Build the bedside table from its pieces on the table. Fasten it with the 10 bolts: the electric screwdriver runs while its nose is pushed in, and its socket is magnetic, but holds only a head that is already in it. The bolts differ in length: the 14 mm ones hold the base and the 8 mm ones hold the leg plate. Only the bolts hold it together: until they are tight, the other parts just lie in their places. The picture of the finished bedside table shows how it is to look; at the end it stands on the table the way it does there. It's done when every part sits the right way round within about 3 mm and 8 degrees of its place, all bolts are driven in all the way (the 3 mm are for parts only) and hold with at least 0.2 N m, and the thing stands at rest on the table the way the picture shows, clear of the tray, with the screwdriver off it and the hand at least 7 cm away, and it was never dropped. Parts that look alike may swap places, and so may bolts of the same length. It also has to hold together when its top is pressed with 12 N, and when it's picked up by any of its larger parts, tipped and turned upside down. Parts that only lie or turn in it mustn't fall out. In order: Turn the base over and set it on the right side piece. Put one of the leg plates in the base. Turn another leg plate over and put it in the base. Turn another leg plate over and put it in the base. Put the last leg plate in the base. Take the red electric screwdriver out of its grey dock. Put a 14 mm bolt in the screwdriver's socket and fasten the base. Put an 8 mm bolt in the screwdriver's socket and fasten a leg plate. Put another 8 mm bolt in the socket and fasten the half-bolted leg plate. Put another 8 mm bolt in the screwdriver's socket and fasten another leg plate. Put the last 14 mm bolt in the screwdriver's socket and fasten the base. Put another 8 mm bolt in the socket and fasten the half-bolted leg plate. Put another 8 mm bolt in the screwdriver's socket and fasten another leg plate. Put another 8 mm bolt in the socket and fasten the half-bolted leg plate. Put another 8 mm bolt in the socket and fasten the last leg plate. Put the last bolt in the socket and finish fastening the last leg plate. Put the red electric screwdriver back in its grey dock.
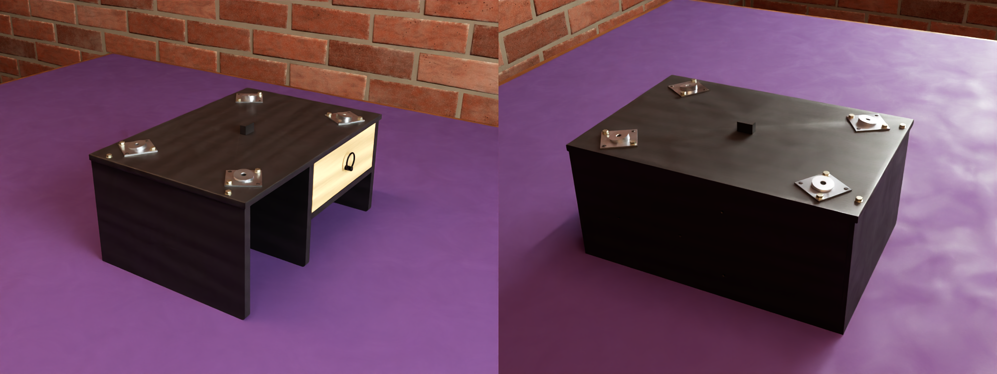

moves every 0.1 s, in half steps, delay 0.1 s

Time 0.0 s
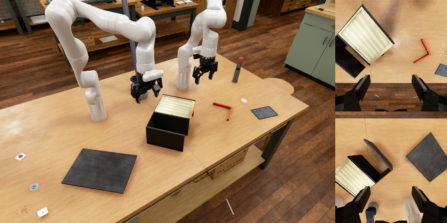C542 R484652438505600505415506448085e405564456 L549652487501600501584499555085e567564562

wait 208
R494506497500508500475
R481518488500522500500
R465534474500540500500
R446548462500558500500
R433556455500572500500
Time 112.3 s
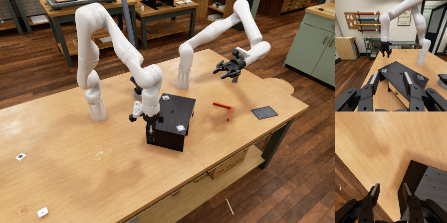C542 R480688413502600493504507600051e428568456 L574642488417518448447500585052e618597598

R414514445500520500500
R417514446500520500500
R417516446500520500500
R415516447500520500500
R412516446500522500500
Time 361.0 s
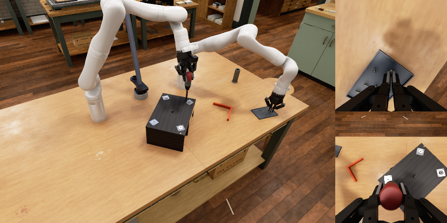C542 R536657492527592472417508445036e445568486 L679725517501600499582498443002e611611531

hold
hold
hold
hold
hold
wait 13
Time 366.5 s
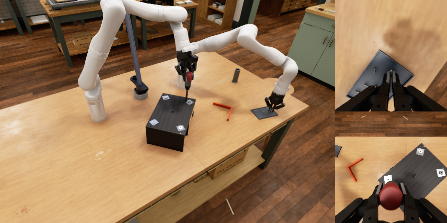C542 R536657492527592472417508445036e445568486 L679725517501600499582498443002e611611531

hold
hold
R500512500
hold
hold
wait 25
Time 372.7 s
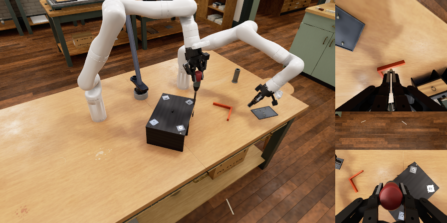C542 R544642470527592472417508445036e447570478 L630701493448585509435468431002e611607534

L428488474470560528500
L429488476468558529500
L431484475467556530500
L431486475463552532500
L428488474457550534500
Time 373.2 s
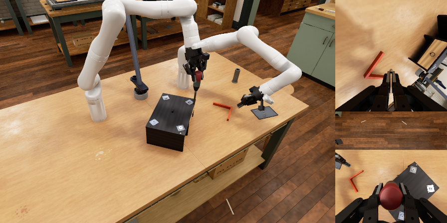C542 R544642470527592472417508445036e447570478 L610698484433573515426435486002e612612532

L429488476455548535500
L429486476455548535500
L431486475455548535500
L430486473453548536500
L427488472452546537500
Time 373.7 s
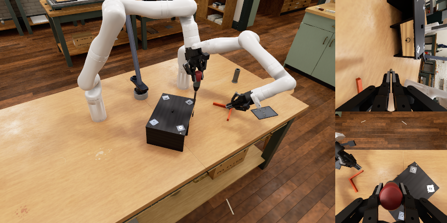C542 R544642470527592472417508445036e447570478 L590693476421557521457423547002e615619529

L429488471450542537500
L432486474447536537500
L433486476444530539500
L432486474442528540500
L431486475444528539500
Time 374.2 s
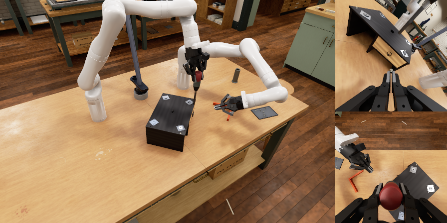C542 R544642470527592472417508445036e447570478 L571688470411539523501452588002e618630526

L426486475443526537500
R500498500 L424488476445526536500
L425494485453522531500
L424498495465518524500
L437502503479510516500
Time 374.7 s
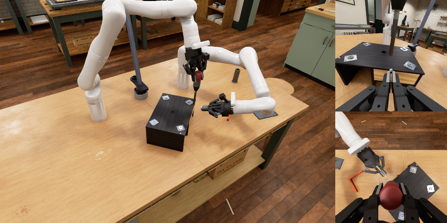C542 R544642470527592472417508445036e447570478 L552686467407525528528496596002e618640521

L448506506491506508500
L472508507497500502500
L489504504
hold
hold
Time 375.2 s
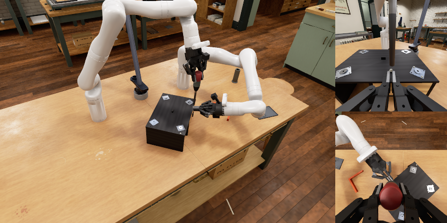C542 R544642470527592472417508445036e448570478 L546687468407524528529500596002e618641521

hold
hold
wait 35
R497510499 L500508500
R495528498 L497524499
R495542498 L497534499
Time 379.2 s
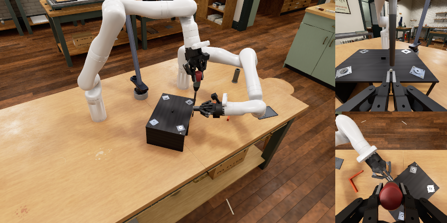C542 R544645470527592472417508445036e447570478 L546689468407524528529499596002e618642521

R497542499 L498534501
R500534500 L501526502
R500526500 L500518500
R500516500 L502510499
R498510501
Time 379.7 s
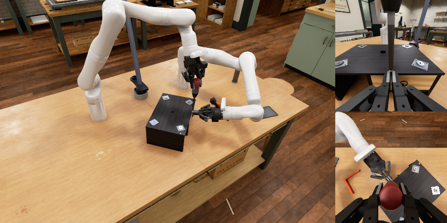C542 R543653470527592472417508445036e448571477 L546695468407524528529499596002e618646520

R499506498 L500500500
R500506500
R500510500
R498514501
R498514501
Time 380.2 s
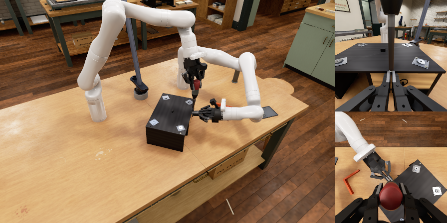C542 R543655470527592472417508446036e448571477 L546696468407524528529499596002e618646520

hold
R500510500 L497496499500500504500
L497496499501500511500
R502510499 L498498501505500518500
L498500501506500519500
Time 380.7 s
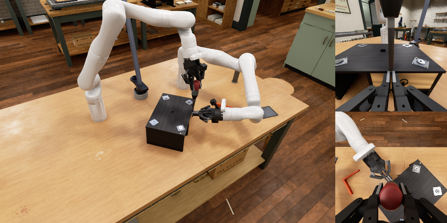C542 R543655470527592472417508446036e448571477 L546696468406518529529500596003e618651519

R502512499 L498500501506500519500
R503512498 L497498499504500519500
L497498499503500514500
hold
R500504500
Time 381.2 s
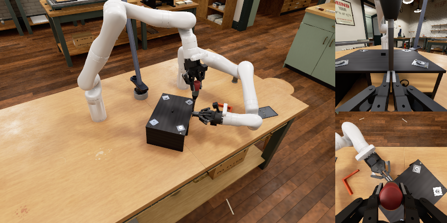C542 R544656469526592472416508446036e449571476 L546697468404506529529500596002e618660518

R500496500 L498494501
R501496502
R501500502
hold
hold
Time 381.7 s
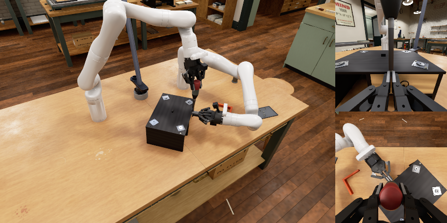C542 R544655470526592472416508446036e448571477 L546697468404506529529500596002e618660518

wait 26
R500498500
R500490500
R502482499
R504478500
R503480501 L500502500501500502500
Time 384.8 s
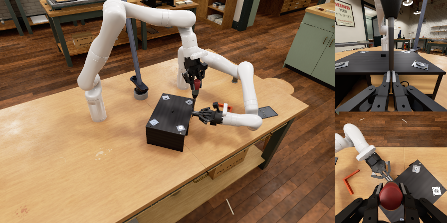C542 R544653469527592472417508446036e448571477 L546696468404505529529500596002e618660518

L501504502502500508500
R501494502 L503504501503500510500
L502504499503500510500
L502500499503500510500
L500502500504500511500
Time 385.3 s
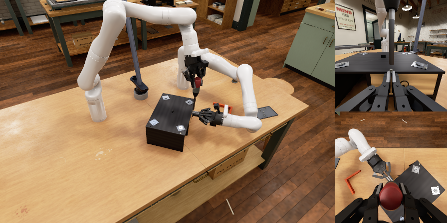C542 R544651470527592472417508445036e448571477 L547697468404497529529500596002e618666518

L502502499503500510500
hold
L500500500
hold
hold
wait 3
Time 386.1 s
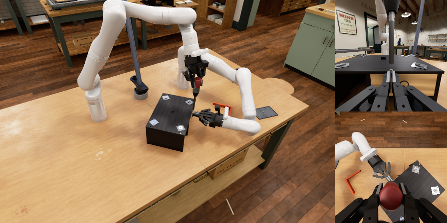C542 R544651470527592472417508445036e448571477 L547697468405493529529500596002e617669517

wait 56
R500500500
R499504498 L497500502
R497508499
R499508498 L497500499
R500506500
R500506500
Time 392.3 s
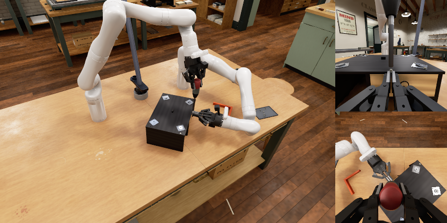C542 R544653470527592472417508445036e448571477 L547697468405493529529500596002e617669517

R500508500
R500508500
R498508501
R500506500
R500508500
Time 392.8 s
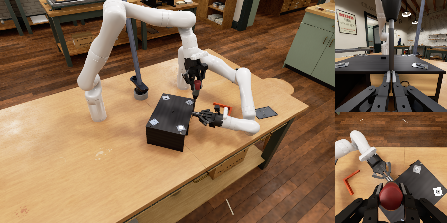C542 R544655470527592472417508445036e448571477 L547698468405493529529500596002e617669517

R500512500
R500514500
hold
hold
R498510501
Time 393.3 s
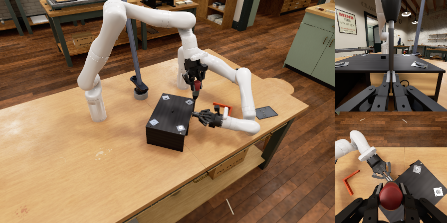C542 R544656469527592472417508445036e448571477 L547698468405493529529500596002e617669517

hold
hold
R499512498
hold
R499512498
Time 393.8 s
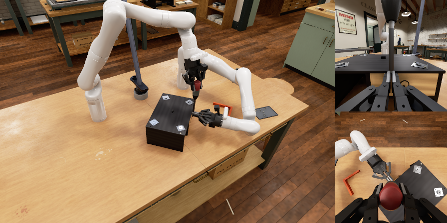C542 R544656469528592472417508445036e448571477 L547698468405493529529500596002e617669517

R500512500
R500510500
R498502501
R497498502
hold
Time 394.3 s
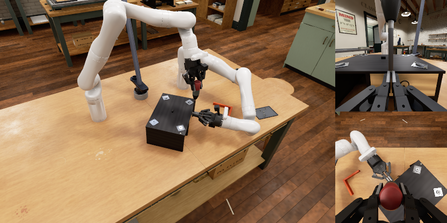C542 R544655469527592472417508445036e448571477 L547698468405493529529500596002e617669517

hold
hold
hold
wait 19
R500500500
R500492500
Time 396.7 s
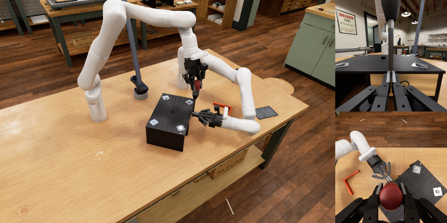C542 R544655469527592472417508445036e448571477 L547697468405493529529500596002e617669517

R498482501
R499474503
R499474503 L501504502499500498500
R499486503 L501502502498500492500
L500498500498500488500
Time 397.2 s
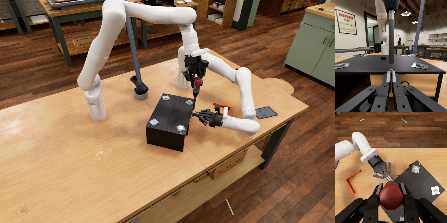C542 R544651470527592472417508445036e448571477 L547697468405495529529500596002e617667518

L500496500497500486500
L500500500497500486500
L503498501494500485500
L502498499494500485500
L502498499496500484500
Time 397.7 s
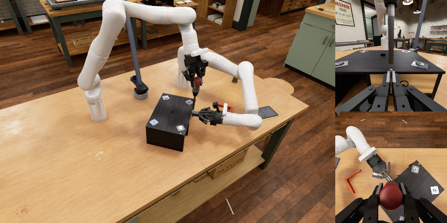C542 R544651470527592472417508445036e448571477 L546696468405510529529500596002e618657519

L500498500496500484500
L502496499496500484500
L502498499496500484500
L503498501496500484500
L501498502496500484500
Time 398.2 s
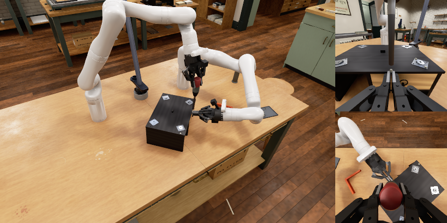C542 R544651470527592472417508445036e448571477 L546695469408525529529499596002e618647520

L502498499496500484500
L502498499496500484500
L502496499494500485500
L500496500495500487500
L500498500498500488500
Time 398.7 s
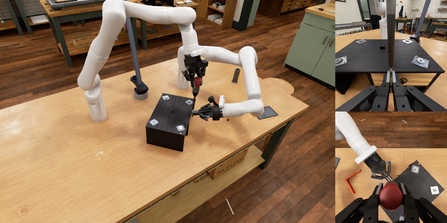C542 R544651470527592472417508445036e448571477 L546694469412538527529499596002e617636521

L502498499497500490500
hold
L500500500
hold
hold
hold
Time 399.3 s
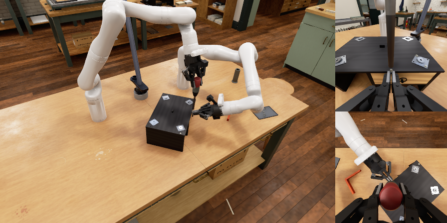C542 R544651470527592472417508445036e448571477 L546694469413541527529500596002e616633522

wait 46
R498502501
R497506502 L498500501
R497508502
R498506501
R500506500 L500500500
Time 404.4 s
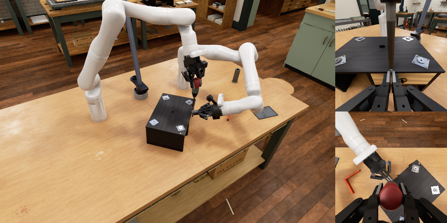C542 R543652470527592472417508445036e447571477 L545694469413541527529500596002e616633522

R499508498
R499508498
R500508500
R501506502
R501506502
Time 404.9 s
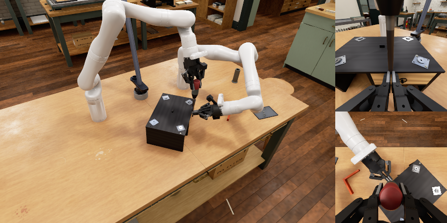C542 R543655470527592472417508446036e448571477 L545694469413542527529500596002e616633522

R500508500
R500510500
R500510500 L498498501500500500500
hold
R500508500 L498496501501500506500
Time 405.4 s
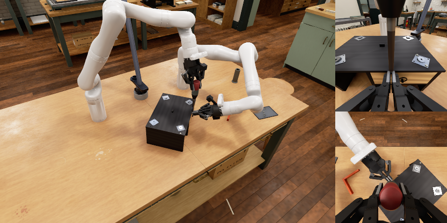C542 R543655470527592472417508445036e448571477 L545695469413542527529499596002e616633522

L498498501505500513500
R502510499 L497498499505500518500
L497498499506500519500
R502510496 L497498499506500519500
L497498499505500518500
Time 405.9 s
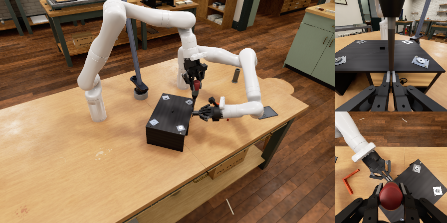C542 R544656470527592472417508445036e448571477 L546696469408527528529499596002e618643520

R502510496 L497496499502500512500
R503508498
R502502499
R500496500
R498496501 L500496500
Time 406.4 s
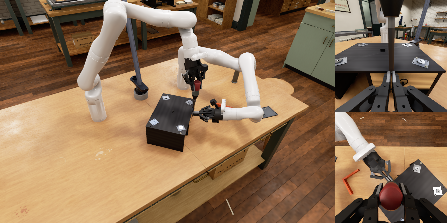C542 R544655470526592473416508446036e449571477 L546696469407524528529499596002e618647520

hold
hold
hold
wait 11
R502500499
hold
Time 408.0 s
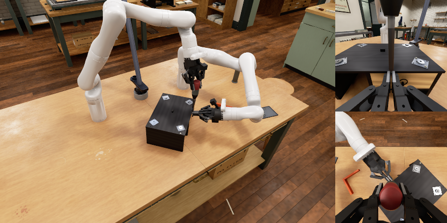C542 R544655470527592472417508445036e448571477 L546696469407524528529499596002e618647520

hold
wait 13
R500494500
R499484498
R500472500
R500462500 L500500500
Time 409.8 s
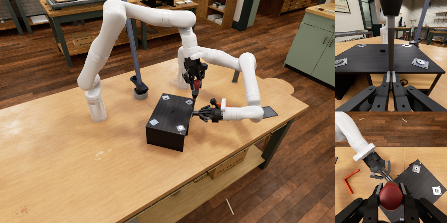C542 R544653469527592472417508446036e448571477 L546695469407523528529500596002e618647520

R499460503 L500502500
R500460500
R500466500 L514502497
R500472500 L534500490
R501482502 L559498483503498498500
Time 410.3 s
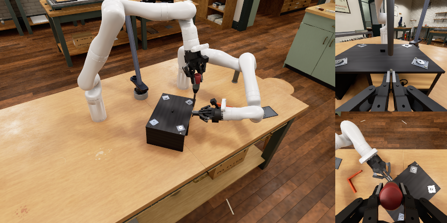C542 R544644470527592472417508445036e447570478 L548695468407523528529499596002e618648520

L577500482509496492500
L589506491523490484500
L589512507539482476500
L583514517550476467500
L575512522555472464500
